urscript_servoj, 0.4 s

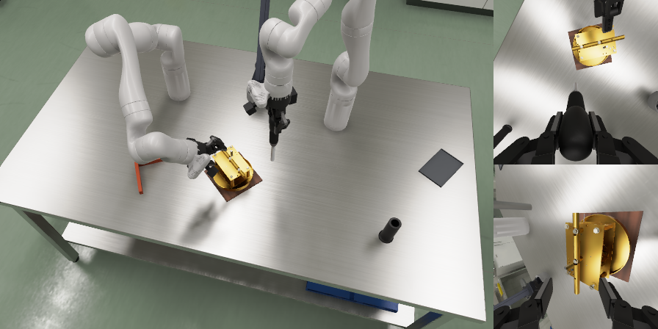R joints 3 52 -29 75 -13 80 29, 436 -42 159, -55 37 -75, 56 -50 -66, 60. L joints 45 10 18 94 -3 77 28, 384 139 319, -1 0 -100, -81 -58 1, 34. Camera 1139 258 1235, -54 -15 -83, -25 97 -1
servoj([0.0491, 0.9085, -0.5055, 1.3139, -0.2288, 1.3889, 0.5051]) # right
rq_move(75) # right
servoj([0.7913, 0.1715, 0.3213, 1.6393, -0.0598, 1.3479, 0.4854]) # left
rq_move(154) # left

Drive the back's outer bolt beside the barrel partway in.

servoj([0.0487, 0.9075, -0.5057, 1.3152, -0.2289, 1.3874, 0.5052]) # right
servoj([1.0998, 0.2552, 0.4613, 1.5506, -0.1199, 1.3721, 0.0792]) # left
rq_move(183) # left
